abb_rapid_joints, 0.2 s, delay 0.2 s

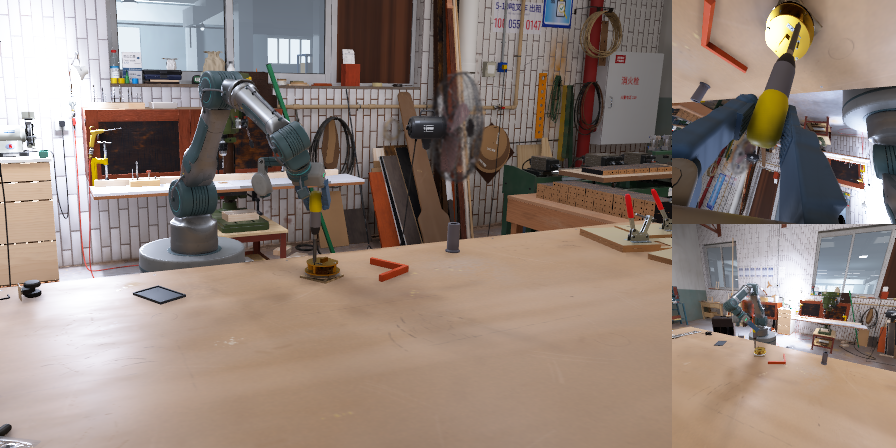R joints -12 28 86 33 95 -137, 475 225 213, -52 43 -74, -61 -79 -3, 33. Torso joints 5. Base. Camera 2053 -430 534, -89 41 -22, 42 91 1
MoveAbsJ [-11.5,27.9,85.8,32.5,95.3,-136.7], vmax, fine, tool0;
g_MoveTo 33.5;
Set_torso [5.2];
Set_base [0.0,0.0,0.0];

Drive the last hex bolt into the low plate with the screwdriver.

MoveAbsJ [-11.6,28.0,85.6,32.5,95.4,-136.6], vmax, fine, tool0;
g_MoveTo 0.0;
Set_base [0.0,0.1,0.0];
